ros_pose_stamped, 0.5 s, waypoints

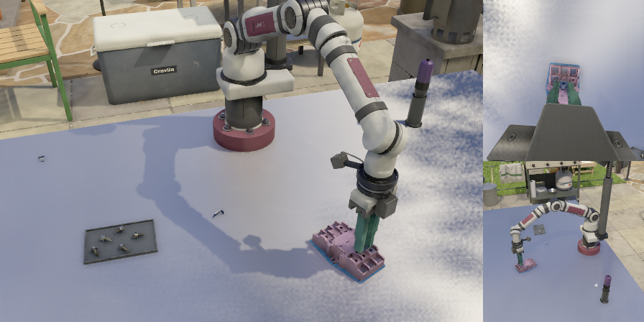R 515 95 60, 0 0 -100, 36 -93 0, 16. Camera 1089 -298 744, -78 21 -59, 27 96 -1
pose: {position: {x: 0.5153, y: 0.0950, z: 0.0597}, orientation: {x: 0.983, y: 0.183, z: 0.000, w: 0.001}}
gripper: {position: 0.0155}

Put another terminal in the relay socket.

pose: {position: {x: 0.5152, y: 0.0950, z: 0.0570}, orientation: {x: 0.983, y: 0.183, z: -0.004, w: 0.003}}
gripper: {position: 0.0128}
